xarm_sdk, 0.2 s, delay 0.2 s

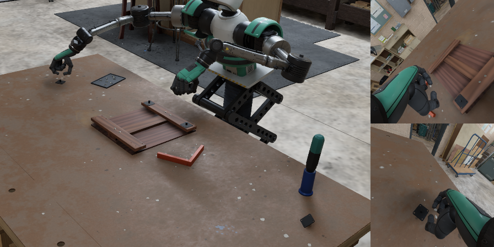R 692 -487 783, 15 15 -98, 71 -70 0, 8, tips 18 30 107, 18 64 108, 6 43 74, -10 40 66, -22 39 59. L 572 260 934, 1 0 -100, -97 26 -1, 9, tips 18 -30 107, 18 -64 107, 6 -44 74, -10 -40 66, -22 -39 59. Base. Camera 1708 1525 1714, -59 -65 -47, -76 65 5
right.set_servo_cartesian([691.9, -487.1, 783.1, 179.8, -12.2, 45.2])
right.set_gripper_position(72)
right.move_thumb(18.1, 30.5, 106.6)
right.move_index(18.0, 63.9, 107.5)
right.move_middle(6.1, 43.3, 73.9)
right.move_ring(-9.6, 40.0, 65.6)
right.move_little(-21.5, 39.0, 59.0)
left.set_servo_cartesian([572.1, 260.4, 934.0, -179.4, 0.1, -105.1])
left.set_gripper_position(77)
left.move_thumb(17.8, -30.1, 106.5)
left.move_index(18.0, -63.9, 107.5)
left.move_middle(6.4, -43.7, 74.0)
left.move_ring(-10.1, -39.7, 65.8)
left.move_little(-21.5, -38.8, 59.1)
base.move(0.0, 0.0, 0.0)

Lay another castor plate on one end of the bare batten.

right.set_servo_cartesian([706.4, -471.0, 767.4, 179.7, -12.2, 45.2])
right.set_gripper_position(37)
right.move_thumb(18.1, 33.5, 105.6)
right.move_index(18.0, 61.9, 106.5)
right.move_middle(6.1, 43.3, 70.9)
right.move_ring(-9.6, 39.9, 62.6)
right.move_little(-20.5, 40.0, 57.0)
left.set_servo_cartesian([572.3, 260.5, 933.8, -179.5, 0.0, -105.1])
left.set_gripper_position(81)
left.move_thumb(17.8, -30.2, 106.5)
left.move_index(18.0, -63.8, 107.4)
left.move_middle(6.3, -43.9, 73.6)
left.move_ring(-10.1, -39.8, 65.8)
left.move_little(-21.4, -39.0, 58.6)
base.move(0.0, -0.2, 0.0)
